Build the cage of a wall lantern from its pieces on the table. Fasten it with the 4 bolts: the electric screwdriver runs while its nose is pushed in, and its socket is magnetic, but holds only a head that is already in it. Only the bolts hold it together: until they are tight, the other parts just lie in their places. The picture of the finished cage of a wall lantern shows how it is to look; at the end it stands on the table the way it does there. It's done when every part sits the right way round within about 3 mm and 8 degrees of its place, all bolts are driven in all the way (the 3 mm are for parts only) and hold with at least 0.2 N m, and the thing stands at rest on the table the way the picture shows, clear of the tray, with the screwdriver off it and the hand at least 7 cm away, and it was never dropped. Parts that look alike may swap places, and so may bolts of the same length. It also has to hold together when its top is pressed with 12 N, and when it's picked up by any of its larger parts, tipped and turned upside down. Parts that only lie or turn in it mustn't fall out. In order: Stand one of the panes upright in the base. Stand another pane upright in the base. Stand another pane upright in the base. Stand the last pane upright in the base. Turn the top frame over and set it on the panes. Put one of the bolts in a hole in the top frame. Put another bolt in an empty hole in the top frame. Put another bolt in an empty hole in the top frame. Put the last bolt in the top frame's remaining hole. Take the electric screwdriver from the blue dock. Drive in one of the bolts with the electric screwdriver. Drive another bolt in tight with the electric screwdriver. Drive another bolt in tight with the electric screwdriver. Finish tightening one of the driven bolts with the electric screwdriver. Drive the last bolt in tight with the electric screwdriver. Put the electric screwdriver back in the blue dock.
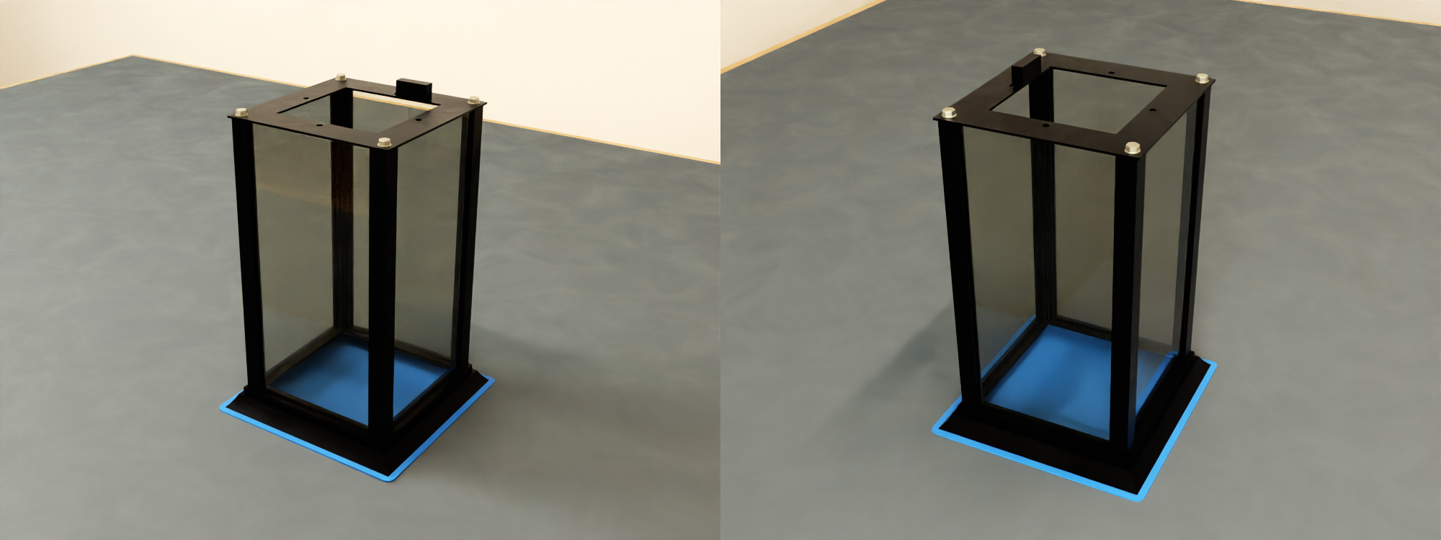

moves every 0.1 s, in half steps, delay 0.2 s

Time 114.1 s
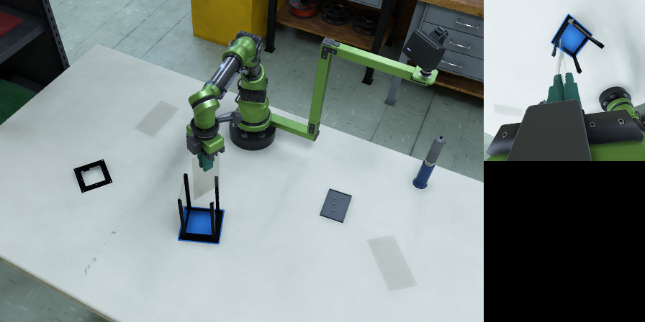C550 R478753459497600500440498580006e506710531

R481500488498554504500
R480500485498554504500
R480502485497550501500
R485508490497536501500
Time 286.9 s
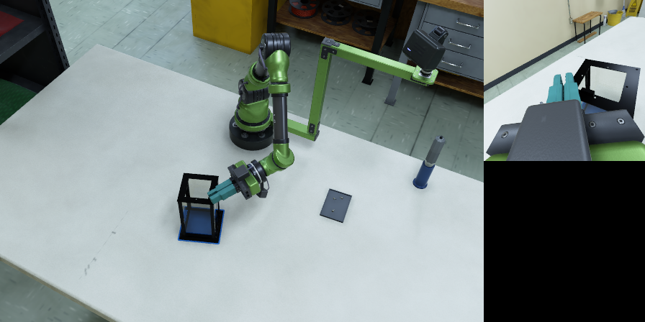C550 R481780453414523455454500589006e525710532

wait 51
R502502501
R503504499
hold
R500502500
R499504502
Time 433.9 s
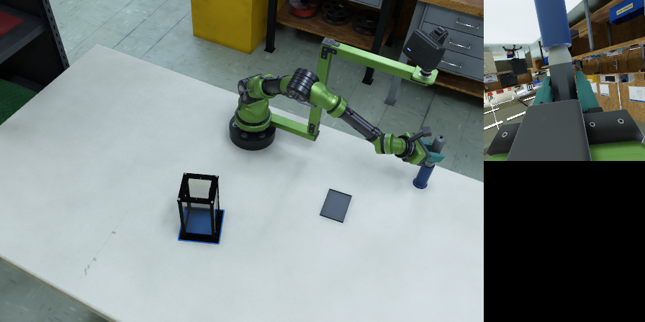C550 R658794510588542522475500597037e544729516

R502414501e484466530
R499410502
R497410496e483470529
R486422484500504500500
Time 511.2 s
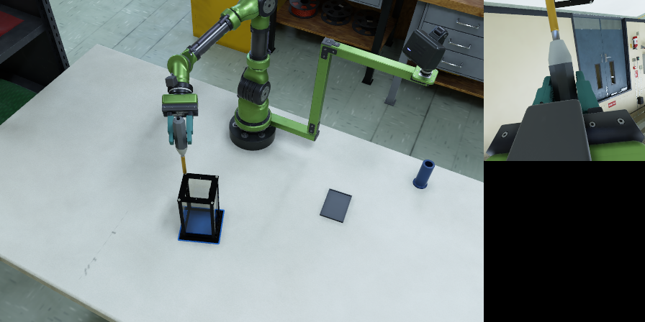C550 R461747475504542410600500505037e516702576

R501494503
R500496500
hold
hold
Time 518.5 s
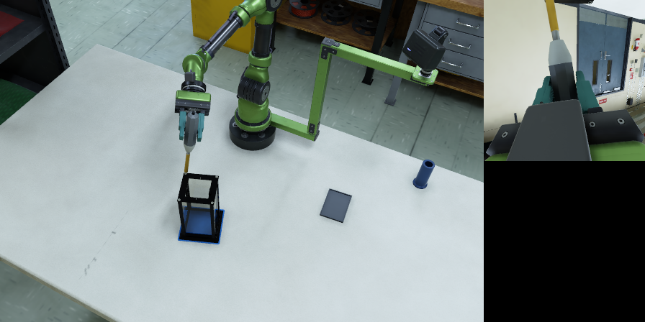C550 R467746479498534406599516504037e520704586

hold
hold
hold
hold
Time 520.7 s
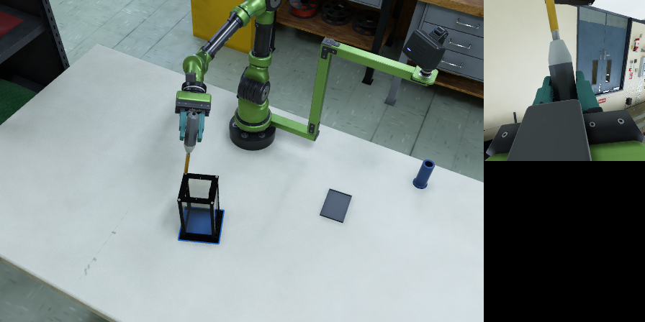C550 R467747479498534406598517504037e520704586

R500502500
R500504500
R500506500
hold
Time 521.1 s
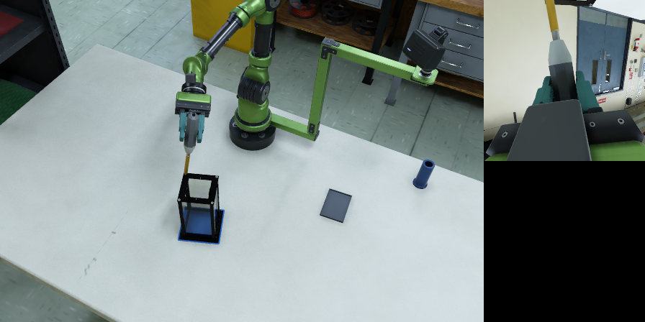C550 R467748479498534406598517504037e520704585

R496504498502500496500
R491504495504500493500
R487504491506500488500
R483502489509500487500
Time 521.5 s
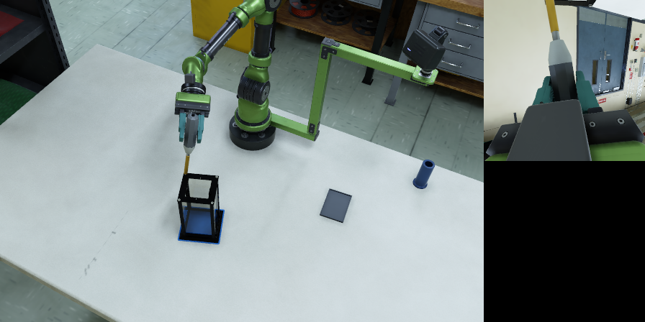C550 R467748478499534406599516504037e520704585

R480502490507500486500
R478504491507502486500
R482506491507502490500
R489506495505500494500
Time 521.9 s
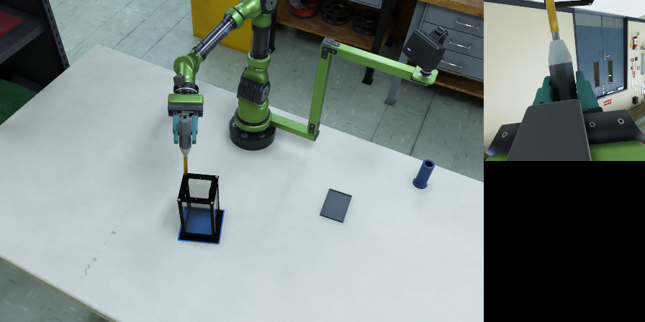C550 R463748476502539408600505505037e517702580

R495506497
R499506497501500498500
R499508497
R500508500
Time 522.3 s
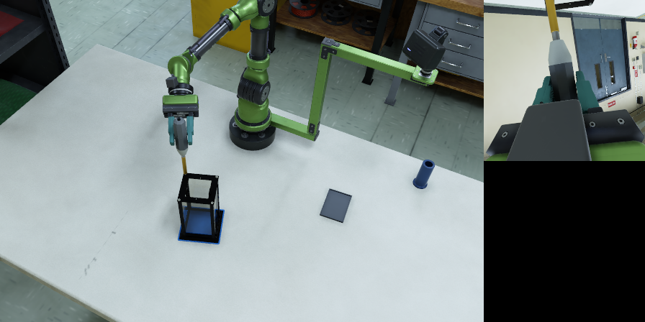C550 R461748475504542409600500505037e515702576

R500510500
R501512498
hold
R503510499
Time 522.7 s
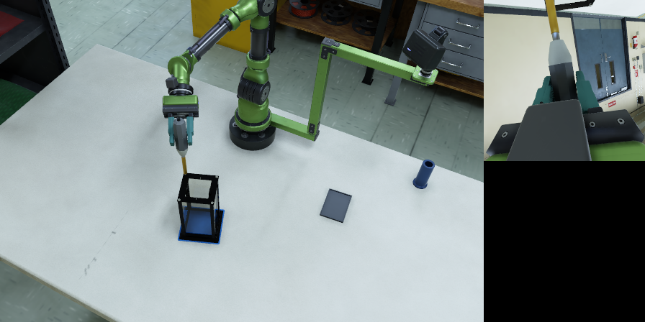C550 R461748475504542409600500505037e515702576

hold
hold
hold
hold
hold
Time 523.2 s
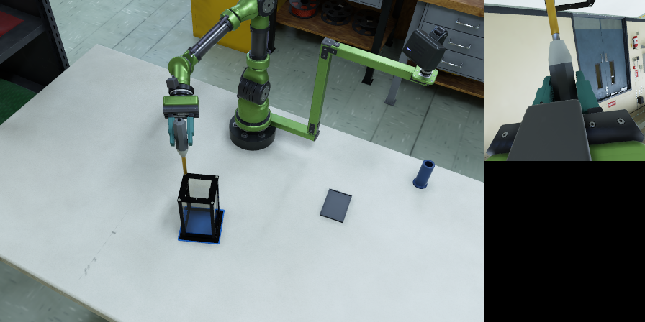C550 R461749475504542409600500505037e515702576

hold
hold
hold
R501510498
hold
R501512498
R499514497
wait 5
R501516498
hold
hold
hold
hold
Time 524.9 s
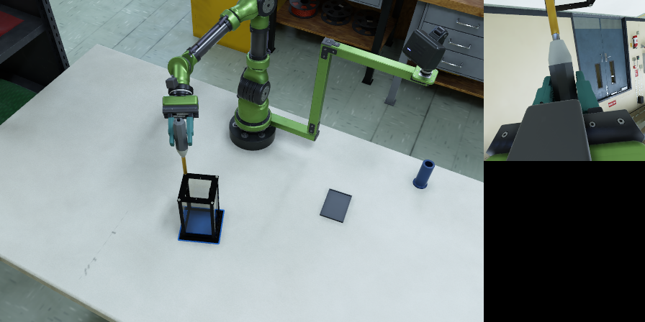C550 R461749475504542409600500505037e515702576

hold
R500516496
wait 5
R501512498
R499508497
R499504497
R499500497
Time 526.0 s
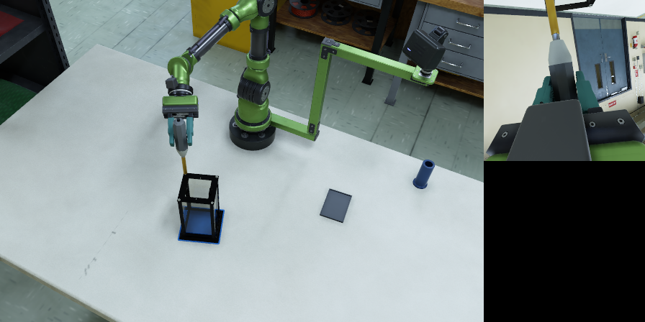C550 R461749475504542409600500505037e515702576

R500500500
R500498500
R500498500
R500498500
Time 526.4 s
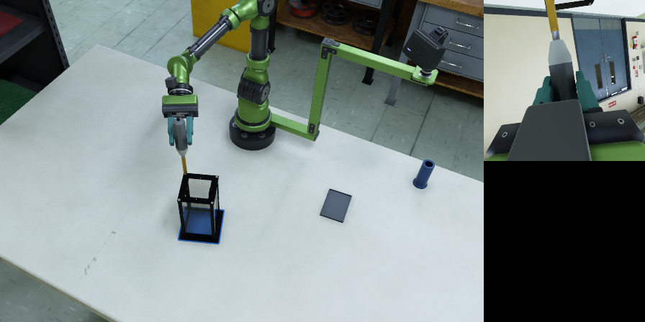C550 R461748475504542410600500505037e515702576

R500496500
hold
hold
hold
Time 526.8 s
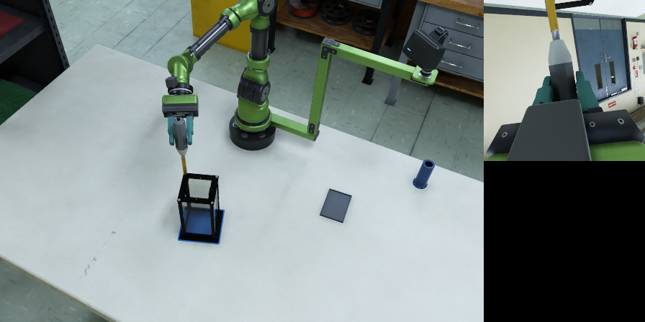C550 R461747475504542410600500505037e515702576

hold
hold
hold
hold
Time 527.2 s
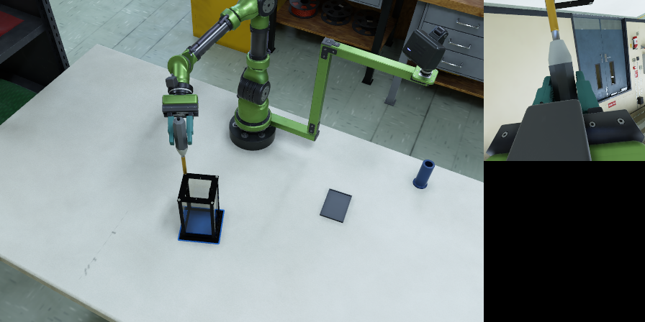C550 R461747475504542410600500505037e515702576

hold
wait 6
R500496500
hold
R500496500
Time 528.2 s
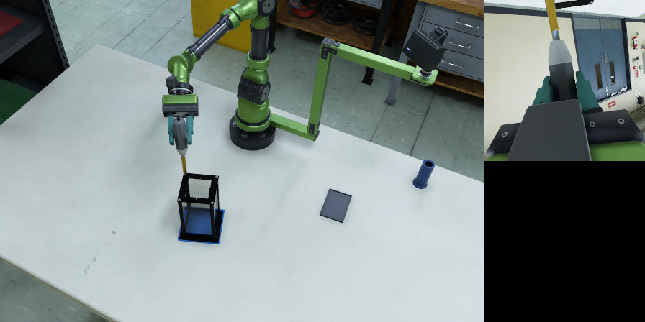C550 R461747475504542410600500505037e515702576

R500496500
hold
hold
hold
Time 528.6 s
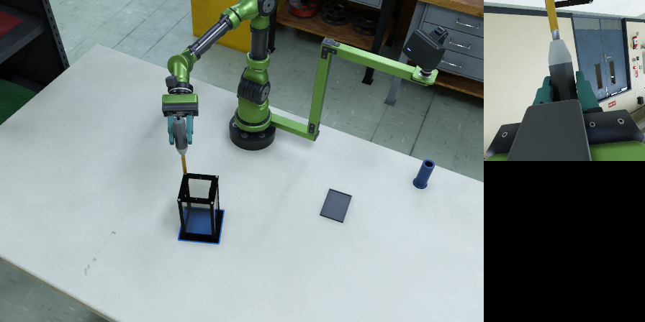C550 R461747475504542410600500505037e515702576

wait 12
R500498500
R502496501
R502492501
R500492500
R498494499
hold
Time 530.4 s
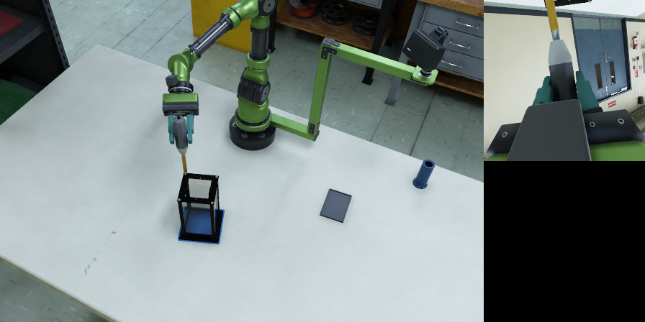C550 R461746475504542410600500505037e516702576

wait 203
R504498502
R513500502
R517502502
R515504501
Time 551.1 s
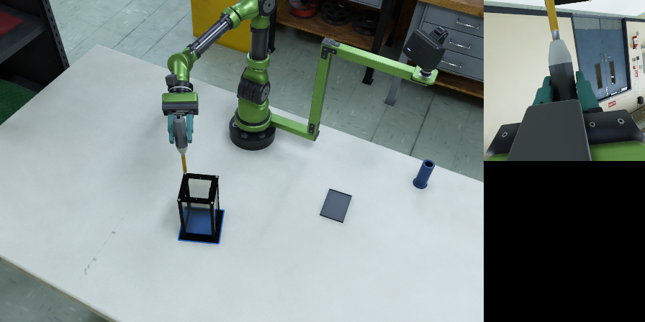C550 R461745475504542410600500505037e516702577

R511508501
R504508500
R502506501
R499506502
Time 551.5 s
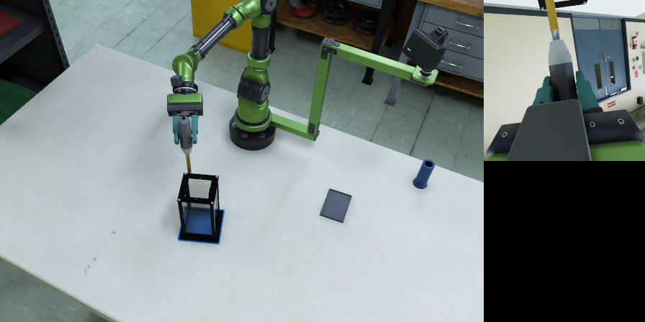C550 R464747475504542410600500505037e517702578

R499506502
R498504499
R496500498
R496498500
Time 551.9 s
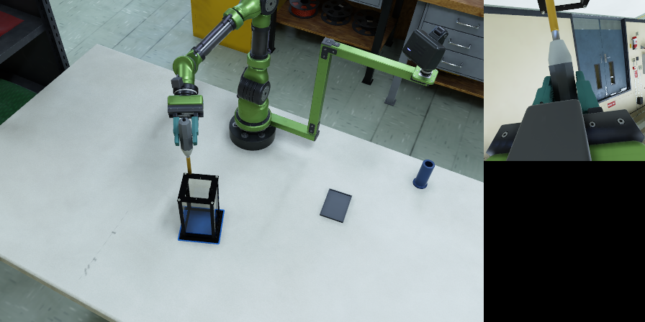C550 R464748476504542410600500505037e517702578

R496500500
hold
R498498499
R498498499
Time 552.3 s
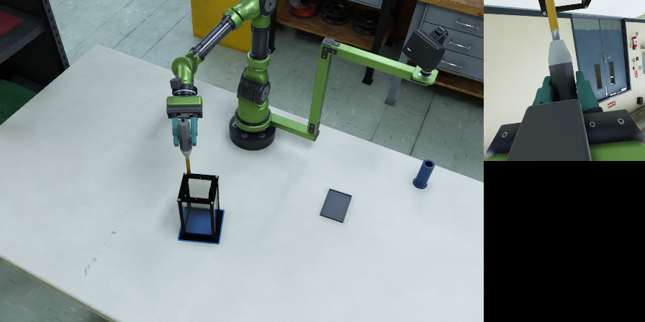C550 R464749475504542410600500505037e516702577

hold
hold
hold
hold
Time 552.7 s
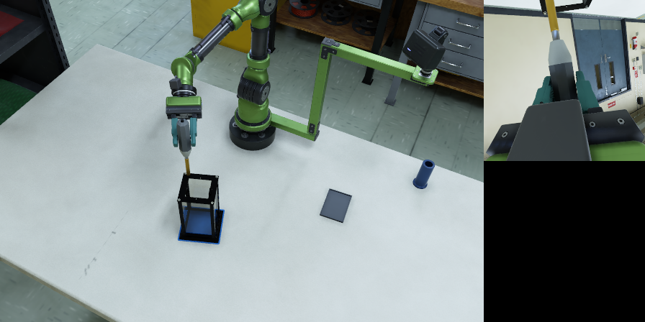C550 R463749475504542410600500505037e516702577

hold
hold
hold
hold
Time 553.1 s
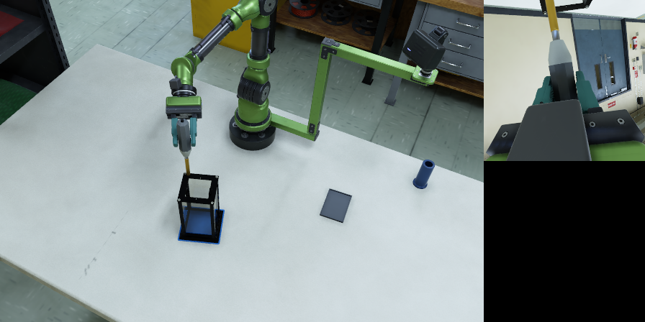C550 R463749475504542410600500505037e516702577

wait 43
R500498500
R502496501
hold
R502494501
R502490501
R499488502
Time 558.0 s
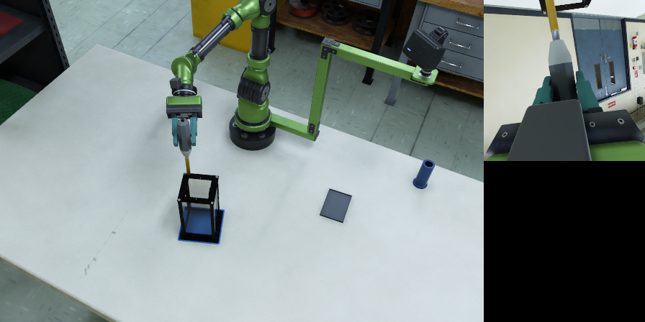C550 R463748475504542410600500505037e516702577

R496490500
R494492499
R493496501
R490498502
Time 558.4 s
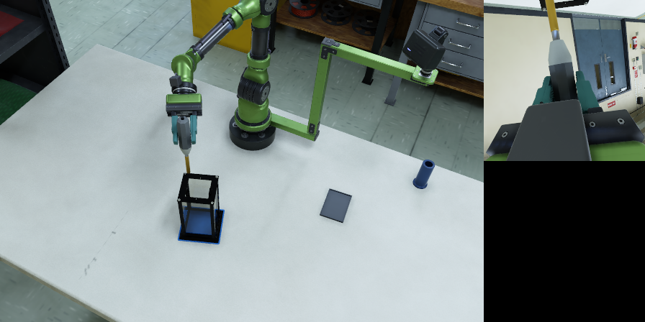C550 R463747475504542410600500505037e516702578

R490498502
R493498501
hold
hold
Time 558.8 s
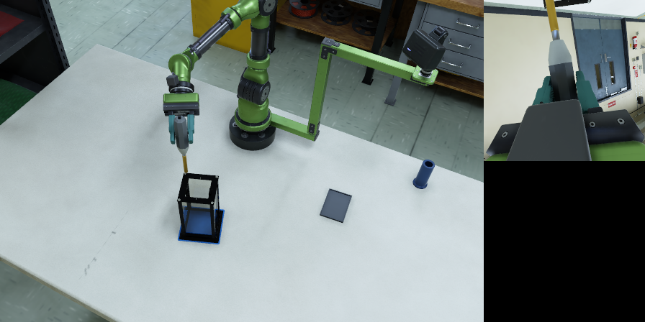C550 R461746475504542410600500505037e516702577

R499498502
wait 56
R500500500
hold
R500502500
R500502500
R500502500
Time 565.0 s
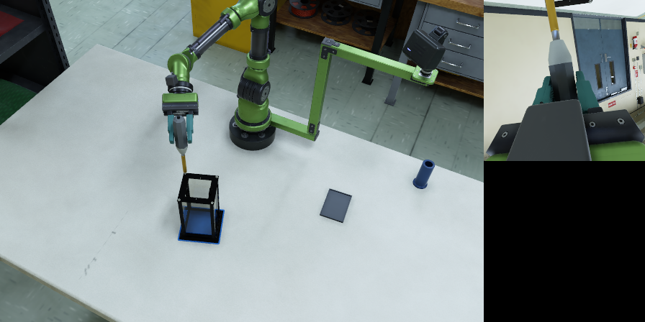C550 R461746475504542410600500505037e516702576

hold
R500500500
hold
hold
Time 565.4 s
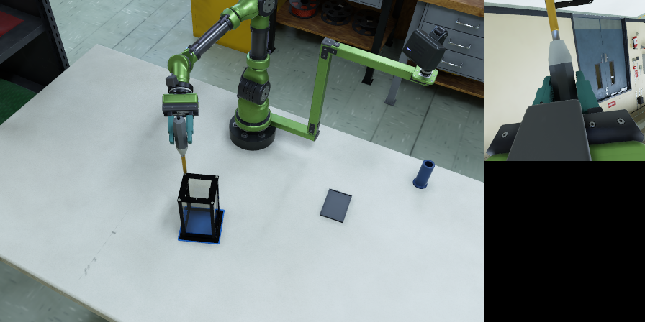C550 R461747475504542410600500505037e515702576

R500500500
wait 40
R502500501
R502502501
R500502500
R498504499
hold
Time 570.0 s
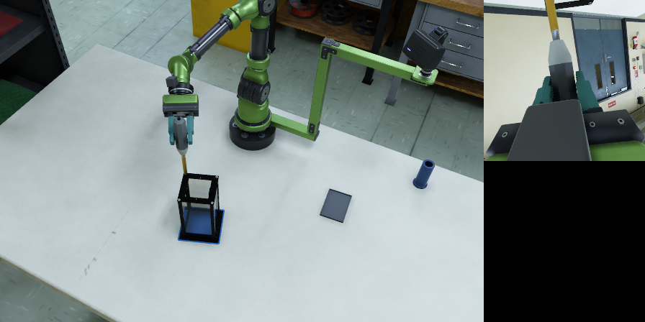C550 R461747475504542409600500505037e515702576

R500506500
R500504500
R500502500
R498504499
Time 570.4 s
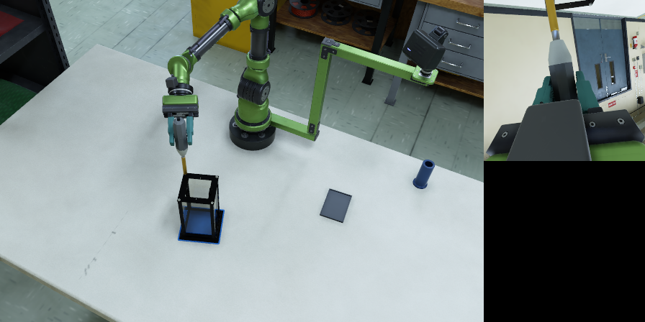C550 R461748475504542409600500505037e515702576

hold
hold
hold
hold
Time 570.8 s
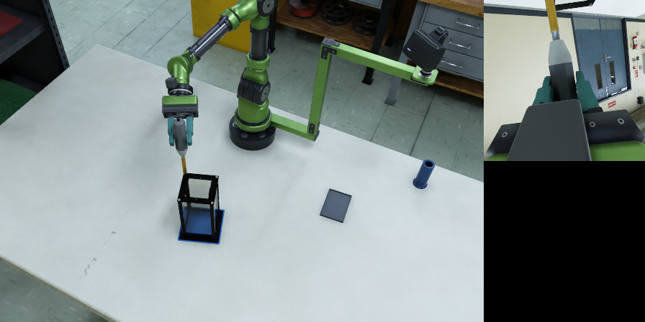C550 R461748475504542409600500505037e515702576

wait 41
R501504498
hold
R501506498
R500508500
R500508500
R501508498
R499508497
R499508497
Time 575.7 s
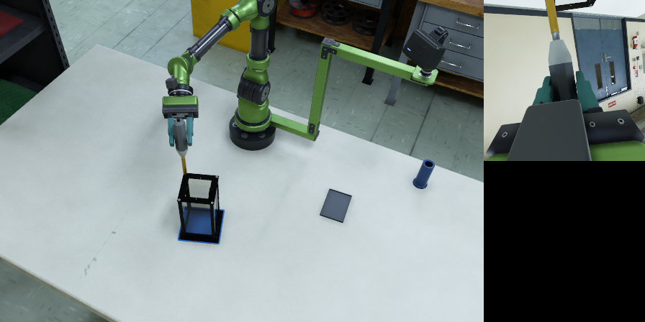C550 R461749475504542409600500505037e515702576

hold
hold
hold
hold
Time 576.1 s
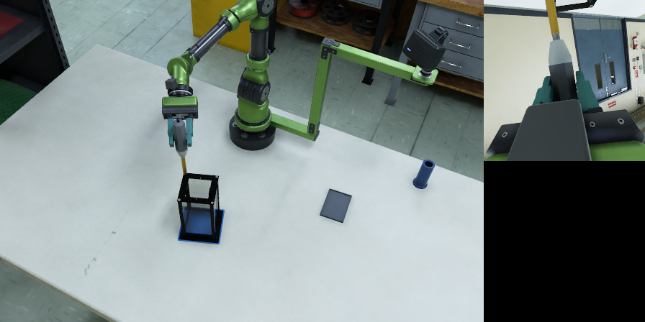C550 R461749475504542410600500505037e515702575

hold
R500508500
hold
R500508500
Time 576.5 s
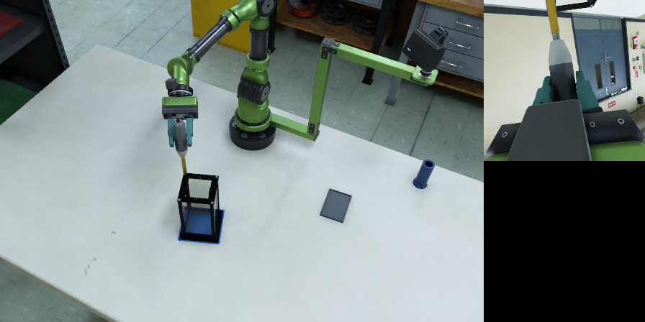C550 R461749475504542409600500505037e515702575

R500508500
hold
R500508500
hold
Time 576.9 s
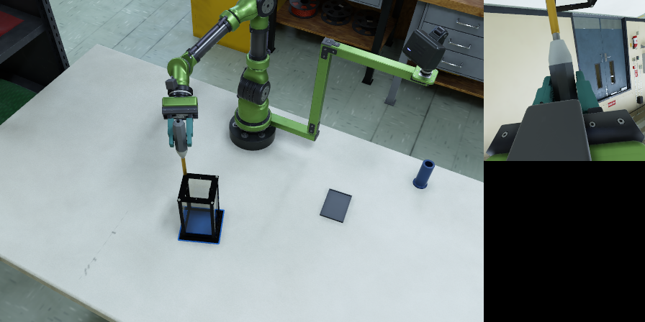C550 R461749475504542409600500505037e515702575

R502508501
hold
hold
R503510499
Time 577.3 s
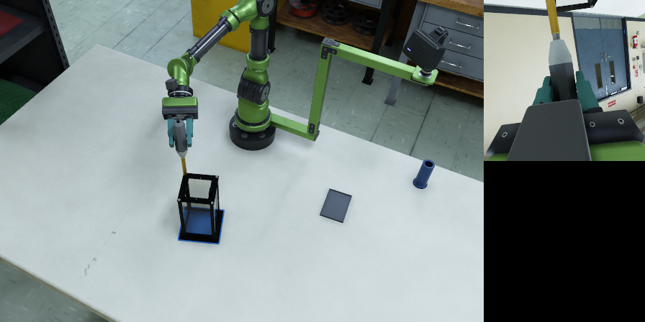C550 R461749475504541409600501505037e515702575

hold
hold
hold
hold
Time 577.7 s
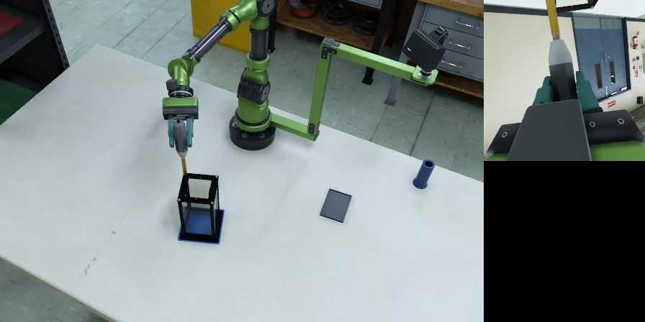C550 R461750475504542409600501505037e515702575

hold
hold
hold
hold
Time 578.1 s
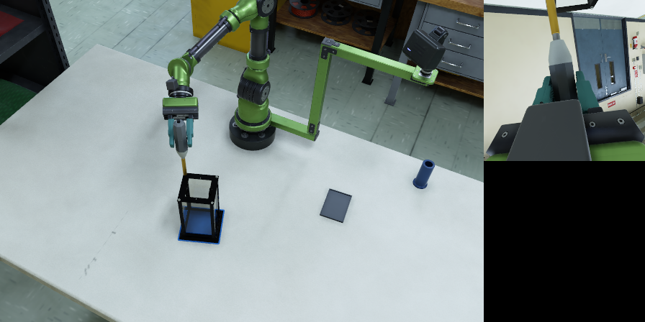C550 R461750475504542409600501505037e515702575

hold
hold
hold
hold
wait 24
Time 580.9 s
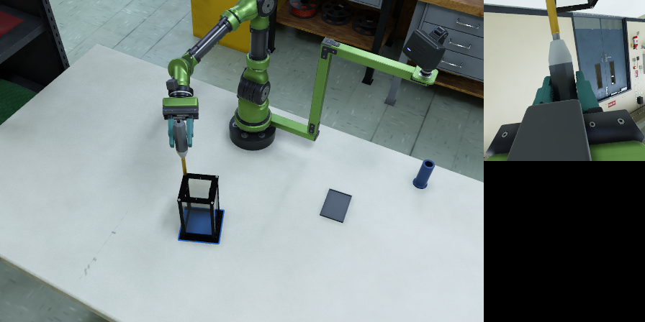C550 R461750475504542409600501505037e515702575

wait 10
R501504498
R500502500
R500500500
R503496499
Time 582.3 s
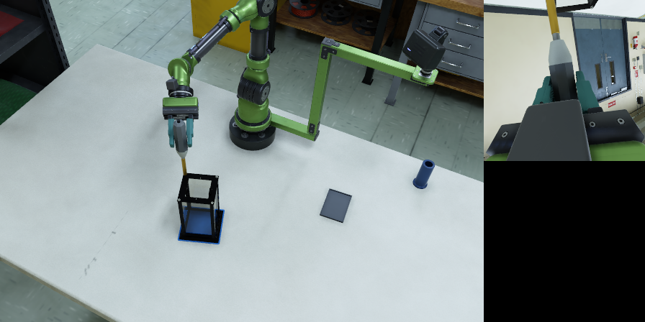C550 R461750475504542409600501505037e515702575

R503494499
R503494499
R500488500
R500482500
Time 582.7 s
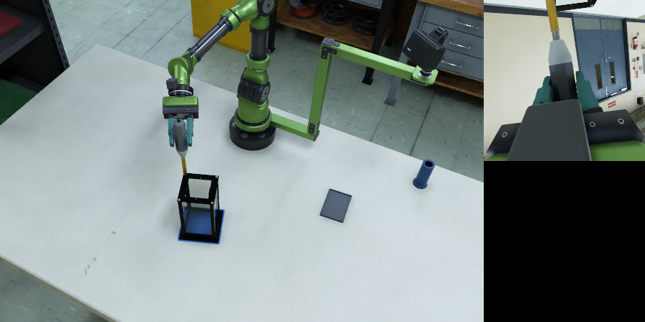C550 R461749475504542409600501505037e515702576

R499478502
R499476502
R502482501
hold
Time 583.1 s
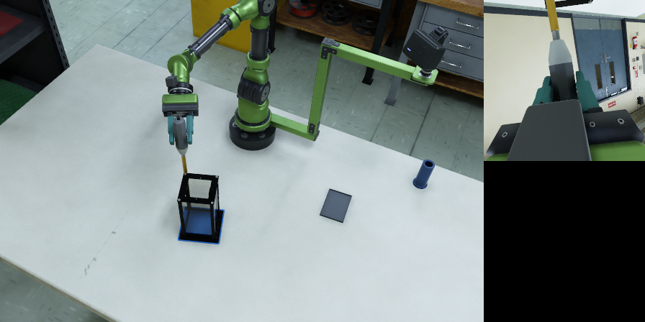C550 R461746475504543410600500505037e515702576

R500498500
hold
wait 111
R500494500
R502474496
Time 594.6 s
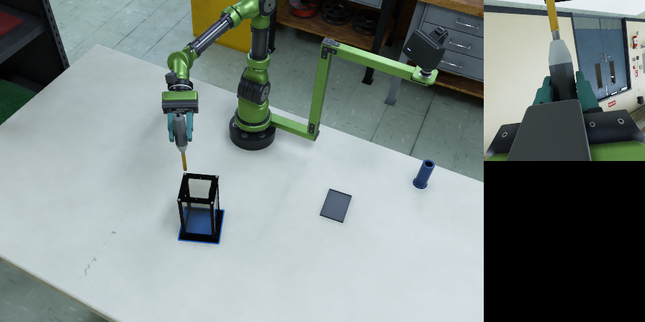C550 R461744475504542410600500505037e516702577

R511458488500496500500
R538474466500486500500
R567498444498476499500
R581508438498472499500
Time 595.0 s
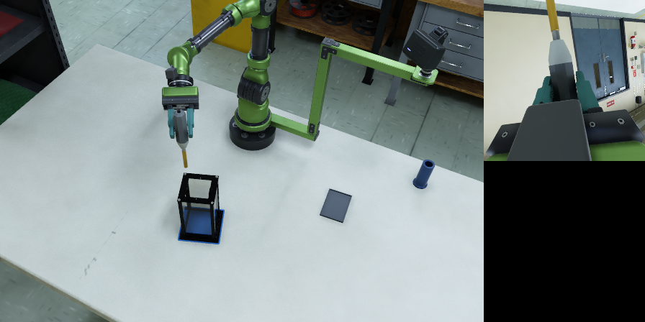C550 R463738473506543410600500507037e516702577

R587510441500472500500
R590510447500474500500
R589510454497474501500
R589510458498474499500
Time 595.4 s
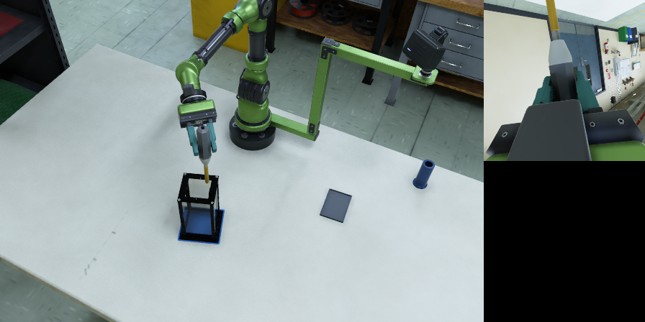C550 R478740461523543412597500525037e513701571

R592512462500474500500
R597512464500474500500
R601514469500474500500
R604514473500474500500
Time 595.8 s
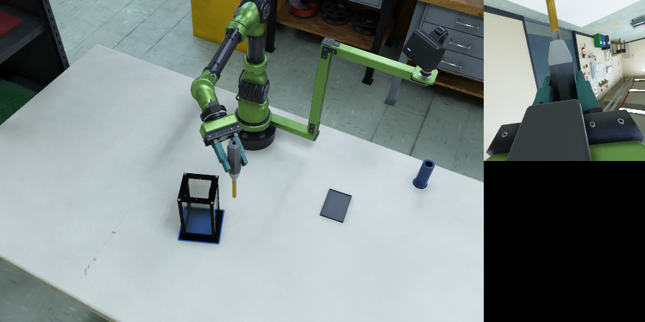C550 R501743450542542420589500546037e511701565

R604512477500476500500
R605512484500476500500
R605510489498476499500
R602510494498476499500
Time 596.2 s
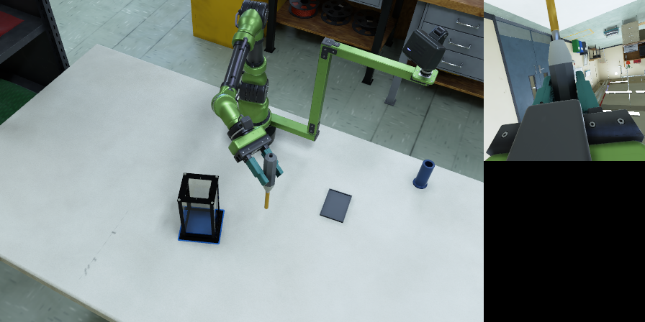C550 R524747444557543429578500563037e510702558

R601508500500476500500
R601506505500476500500
R601506509500476500500
R600508515500478500500
